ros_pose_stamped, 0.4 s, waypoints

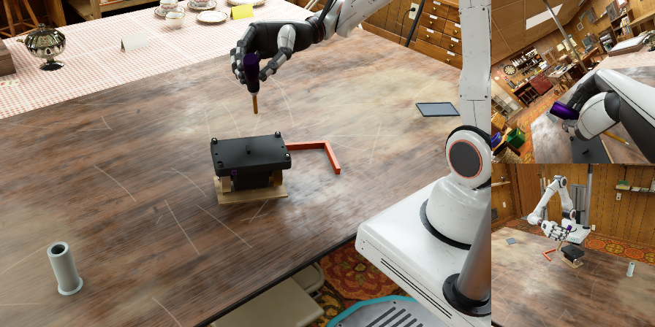R 522 210 297, -47 81 -35, 84 53 11, 27, tips 20 38 177, 31 86 178, 6 86 178, -18 86 172, -39 83 155. Camera -271 785 766, 66 -46 -60, -58 -82 0
pose: {position: {x: 0.5222, y: 0.2101, z: 0.2975}, orientation: {x: -0.369, y: -0.733, z: -0.313, w: 0.478}}
gripper: {position: 0.0274}
thumb: {thumb_x: 0.0205, thumb_y: 0.0377, thumb_z: 0.1768}
index: {index_x: 0.0306, index_y: 0.0864, index_z: 0.1782}
middle: {middle_x: 0.0060, middle_y: 0.0865, middle_z: 0.1783}
ring: {ring_x: -0.0177, ring_y: 0.0857, ring_z: 0.1724}
little: {little_x: -0.0391, little_y: 0.0833, little_z: 0.1549}

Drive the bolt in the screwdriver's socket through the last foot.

pose: {position: {x: 0.5000, y: 0.2765, z: 0.3236}, orientation: {x: -0.310, y: -0.674, z: -0.309, w: 0.595}}
gripper: {position: 0.0127}
thumb: {thumb_x: 0.0224, thumb_y: 0.0747, thumb_z: 0.1648}
index: {index_x: 0.0291, index_y: 0.0659, index_z: 0.1704}
middle: {middle_x: 0.0065, middle_y: 0.0747, middle_z: 0.1733}
ring: {ring_x: -0.0172, ring_y: 0.0803, ring_z: 0.1704}
little: {little_x: -0.0390, little_y: 0.0833, little_z: 0.1549}
